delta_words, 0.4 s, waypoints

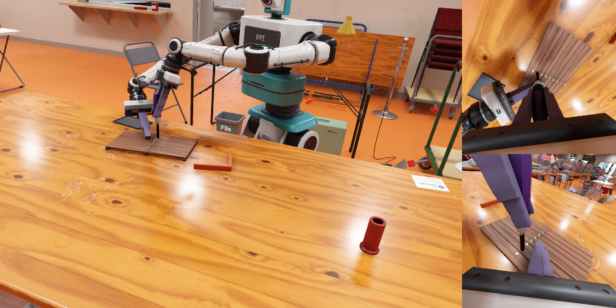R -292 538 1214, 35 53 -77, -91 -1 -42, 0. L -259 446 1231, -31 94 -15, 43 0 -90, 27. Base. Camera 570, 3 44 90, 100 -7 0

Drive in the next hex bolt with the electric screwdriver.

R down 3 tipaway 0 open 1 L up 8 near 1 tipaway 0 close 27 B500500500
